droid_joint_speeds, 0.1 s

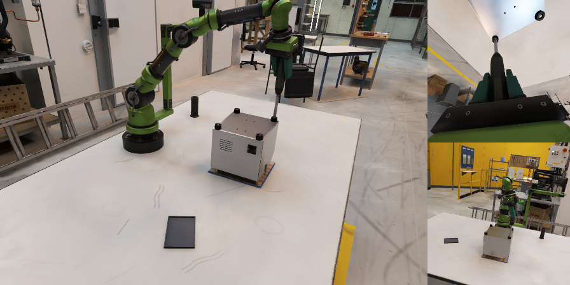R joints -4 35 10 42 -128 -116 157, 509 145 354, 9 35 -93, -97 26 0, 33. Camera 752 -830 563, -40 80 -45, 88 47 5

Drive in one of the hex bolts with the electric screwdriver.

[0.00, 0.00, 0.00, 0.00, 0.00, 0.00, 0.00, 0.99]
